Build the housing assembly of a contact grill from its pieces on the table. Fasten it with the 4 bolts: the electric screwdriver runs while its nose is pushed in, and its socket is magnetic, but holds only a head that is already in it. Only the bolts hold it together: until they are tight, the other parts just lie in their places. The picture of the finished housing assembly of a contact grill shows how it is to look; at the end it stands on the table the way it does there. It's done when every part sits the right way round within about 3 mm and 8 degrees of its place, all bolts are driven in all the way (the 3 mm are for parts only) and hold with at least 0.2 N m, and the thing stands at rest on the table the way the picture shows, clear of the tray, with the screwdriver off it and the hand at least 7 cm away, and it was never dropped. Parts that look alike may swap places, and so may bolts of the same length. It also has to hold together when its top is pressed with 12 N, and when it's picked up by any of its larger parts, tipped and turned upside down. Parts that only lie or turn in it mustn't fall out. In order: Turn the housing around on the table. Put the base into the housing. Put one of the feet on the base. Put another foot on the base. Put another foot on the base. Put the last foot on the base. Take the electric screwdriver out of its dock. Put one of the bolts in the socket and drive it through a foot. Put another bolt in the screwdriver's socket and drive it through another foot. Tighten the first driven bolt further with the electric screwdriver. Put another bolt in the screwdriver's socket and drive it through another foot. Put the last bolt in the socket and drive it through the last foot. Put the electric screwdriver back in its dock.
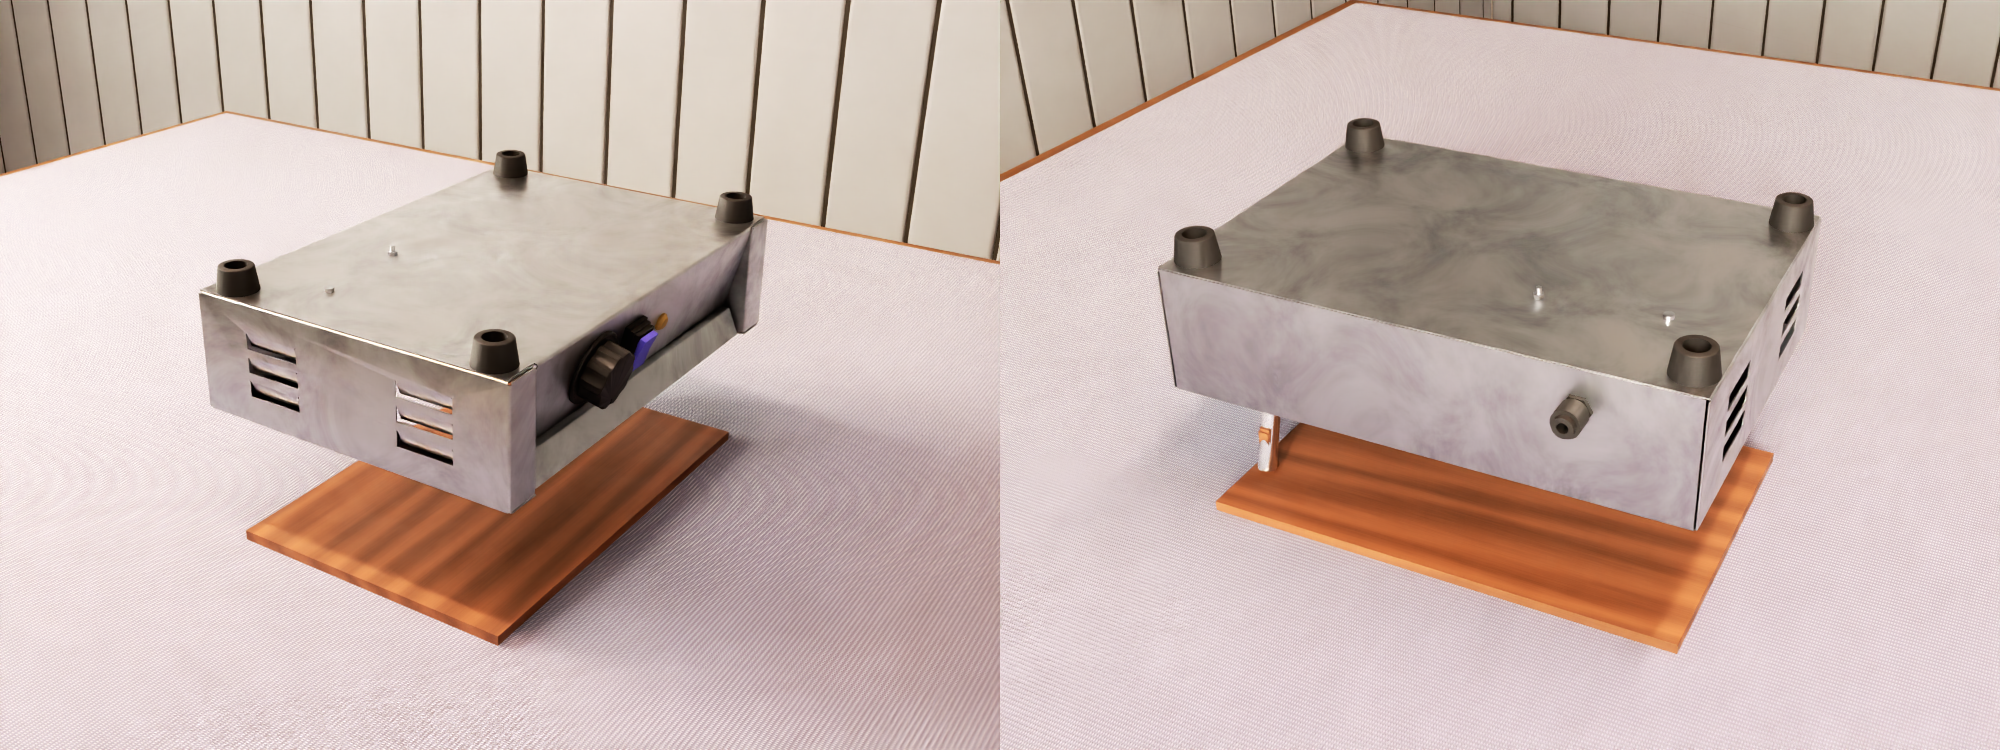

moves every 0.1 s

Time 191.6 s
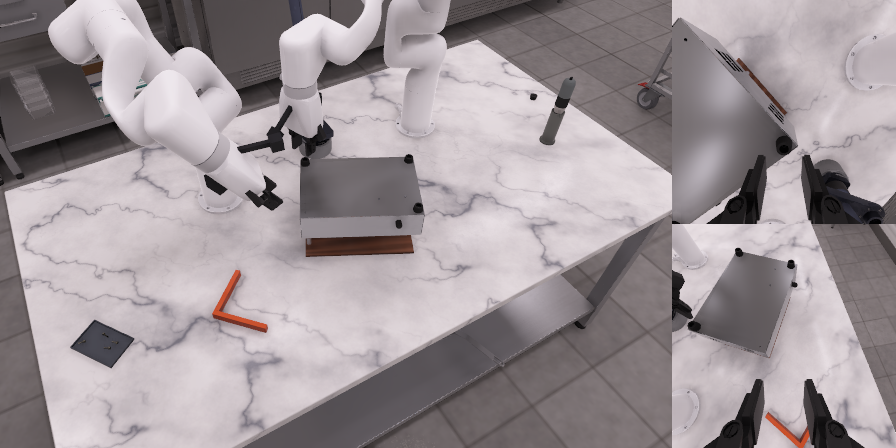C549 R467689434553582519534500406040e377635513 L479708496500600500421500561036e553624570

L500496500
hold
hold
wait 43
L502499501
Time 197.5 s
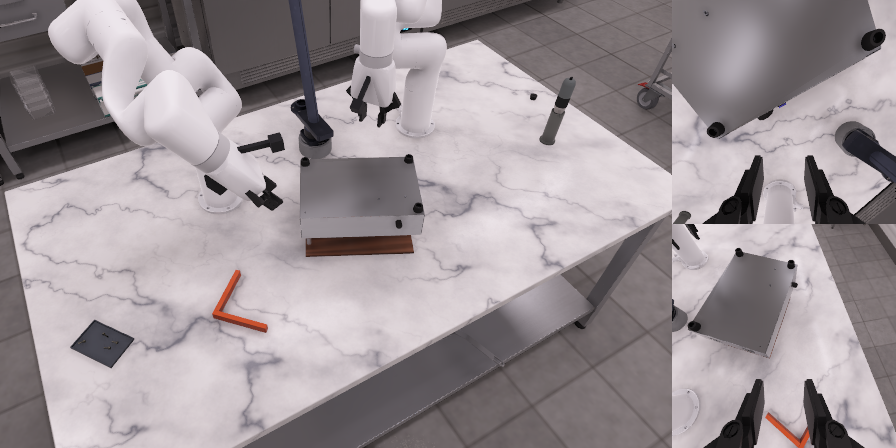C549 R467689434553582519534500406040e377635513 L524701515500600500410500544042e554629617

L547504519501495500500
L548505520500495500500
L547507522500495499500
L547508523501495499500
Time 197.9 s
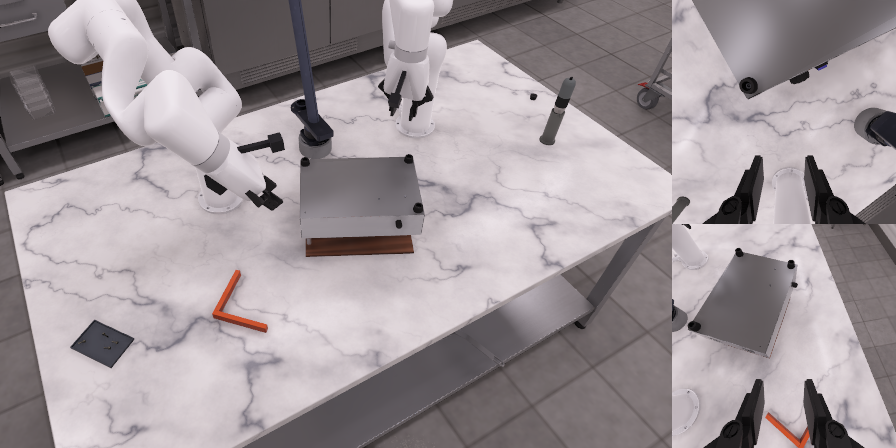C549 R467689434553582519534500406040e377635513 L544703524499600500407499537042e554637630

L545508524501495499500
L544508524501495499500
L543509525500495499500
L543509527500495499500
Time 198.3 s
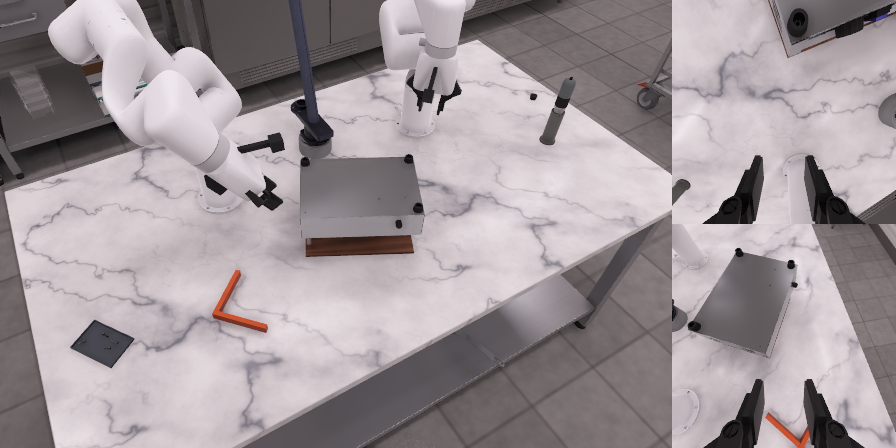C549 R467689434553582519534500406040e377635513 L563707535499600500405499530042e551647641

L543508527501496499500
L543508527501496499500
L543509528501495499500
L542509528501495498500
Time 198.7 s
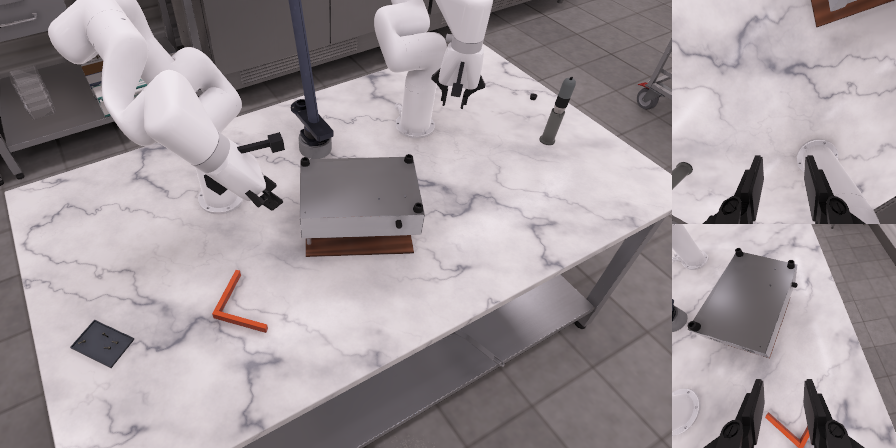C549 R467689434553582519534500406040e377635513 L581710547498600500403498524042e543656646

L544511529501495498500
L545512529500495498500
L545514530501495499500
L543513530501495499500
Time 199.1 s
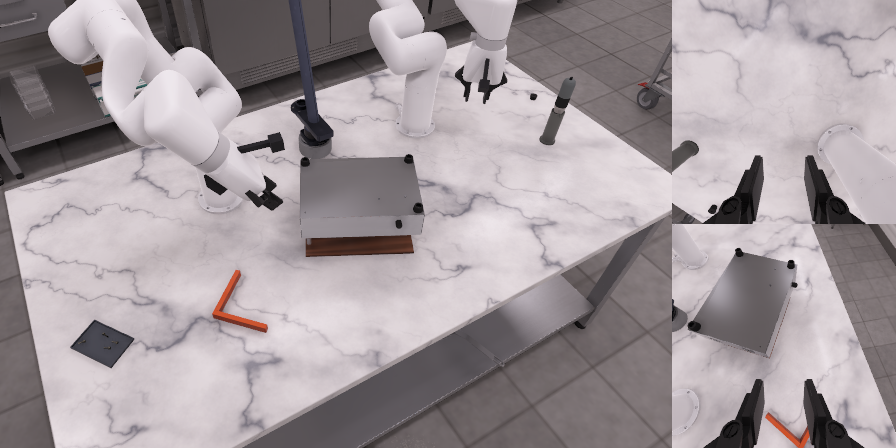C549 R467688434553582519534500406040e377635513 L599716559498600500402498517042e535658644

L540512530501495498500
L540511531501495498500
L539512533501495498500
L539513535501495498500
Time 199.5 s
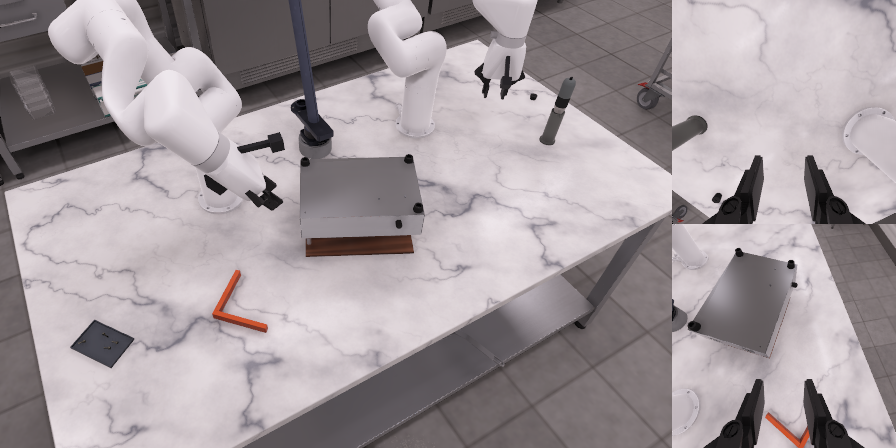C549 R467689434553582519534500406040e377635513 L615722572498600500401498511042e532652638

L539514536501494498500
L538514536501494498500
L537513537500495498500
L536513537500495499500
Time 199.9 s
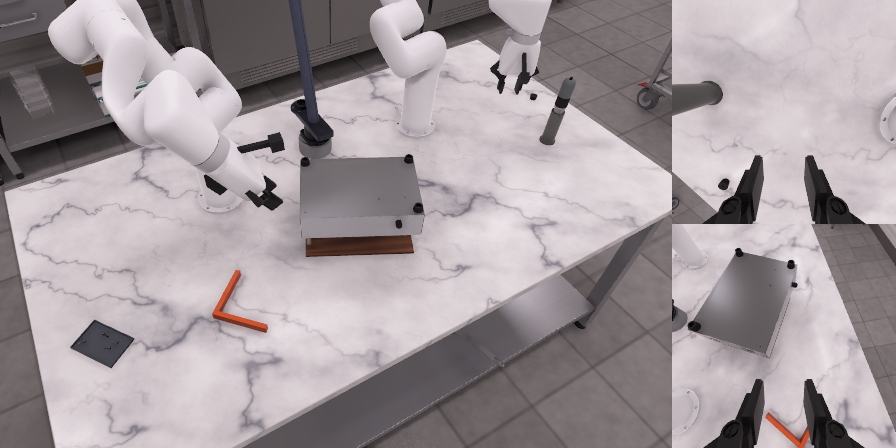C549 R467689434553582519534500406040e377635513 L630728588498600500400498503042e536644633

L536514537501495499500
L536515537501495498500
L536516537501494498500e531486492
L535517536501494499500
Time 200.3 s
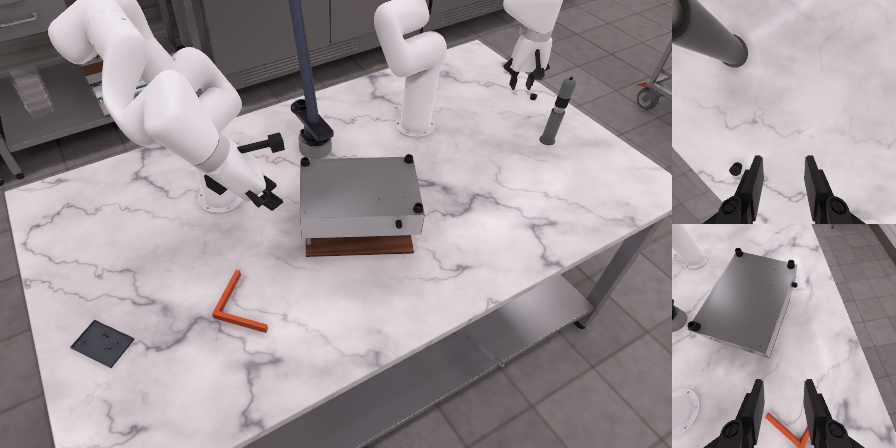C549 R467689434553582519534500406040e377635513 L645735603498600499400498495042e549637629

L535518536501494499500
L534518534501495498500
L533517531502495498500e534501502
L529515525502495498500
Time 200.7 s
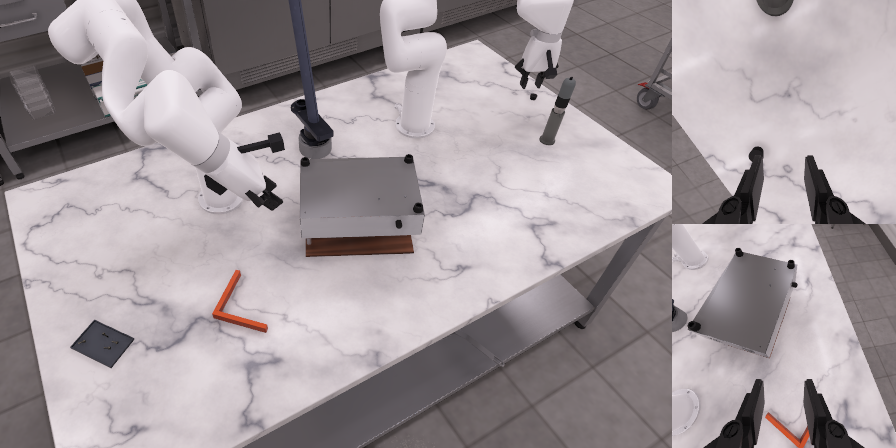C549 R467689434553582519534500406040e377635513 L658743617498600499401498488042e564635628

L524511519501496498500
L518508515501497498500
L513505510501498499500
L507503505501499499500
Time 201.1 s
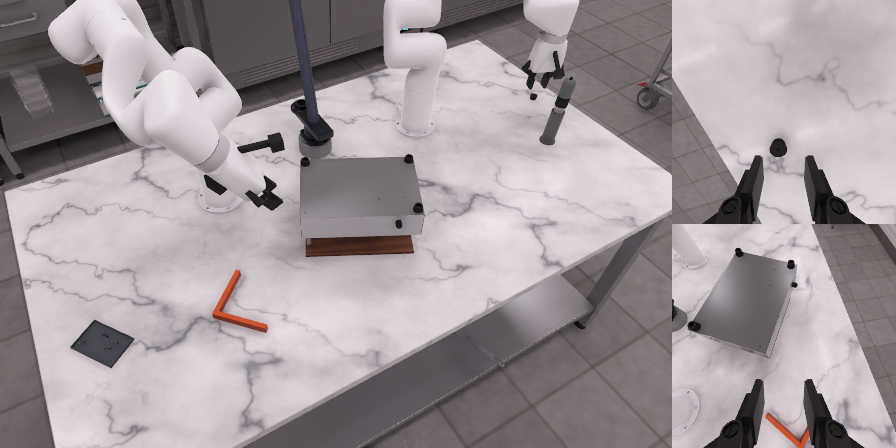C549 R467689434553582519534500406040e377635513 L665748623498600499401498483042e572638632

hold
L501500501
hold
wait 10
L500501500
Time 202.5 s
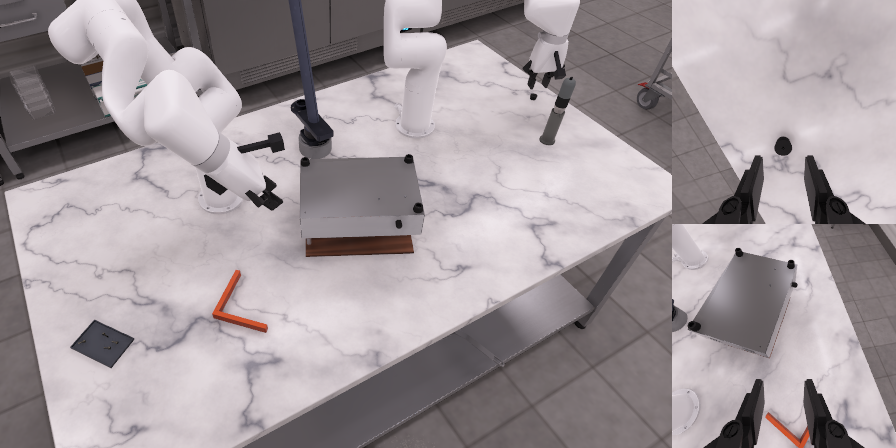C549 R467689434553582519534500406040e377635513 L666748624500600500401500483042e572638632

L500504500
L500508500
L500513500
L500517501
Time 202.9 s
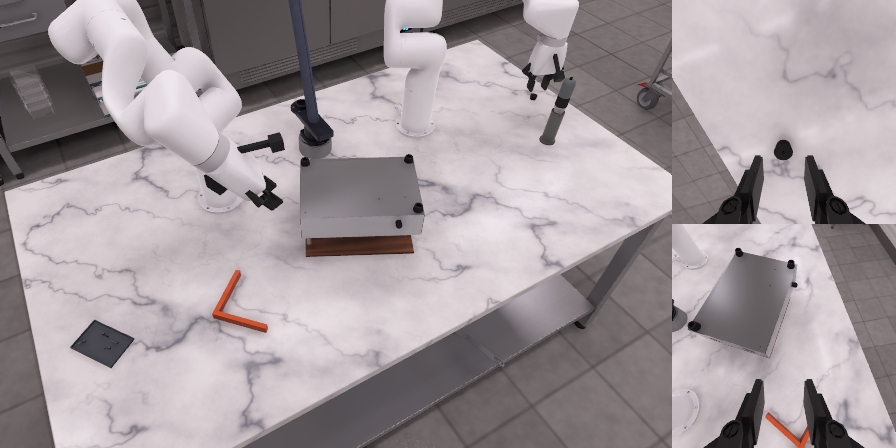C549 R467689434553582519534500406040e377635513 L666751624499600500402499483042e574640633

L499517500
L500513500
L501509499
L501505500
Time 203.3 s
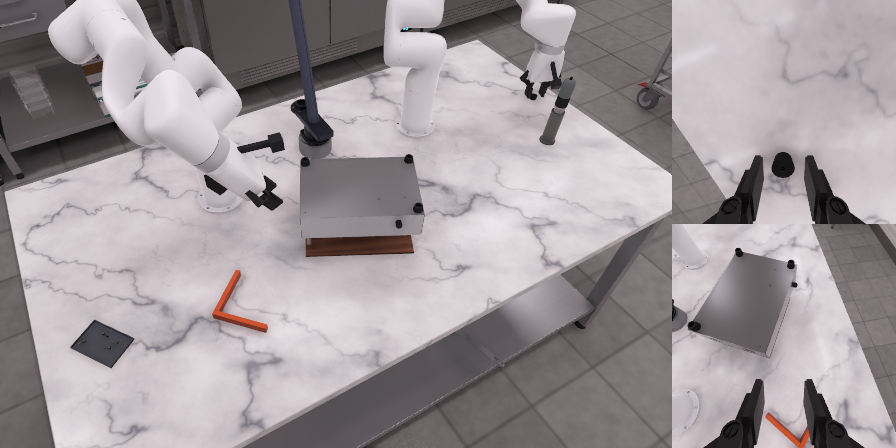C549 R467689434553582519534500406040e377635513 L666757624499600500401499483042e576642635

hold
hold
L500500500500500500460
L500500500500500500460
L500500500500500500460
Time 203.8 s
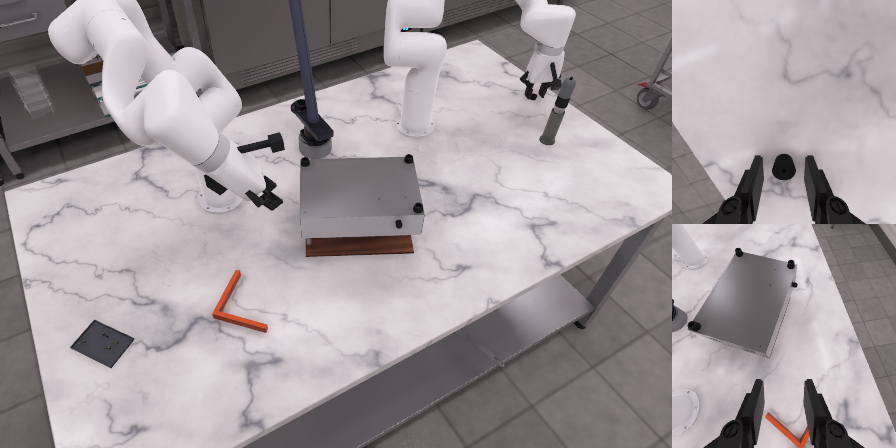C549 R467689434553582519534500406040e377635513 L666758624499600500401499483042e577642635

hold
L500500501500500500467
hold
hold
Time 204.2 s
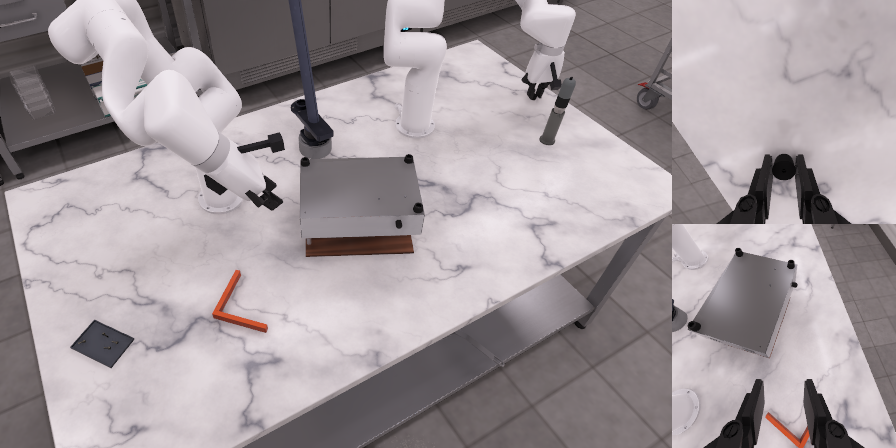C549 R467689434553582519534500406040e377635513 L666758624499600500401500483023e577642635

hold
hold
hold
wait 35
R502499501501500500500 L498498498499499501500
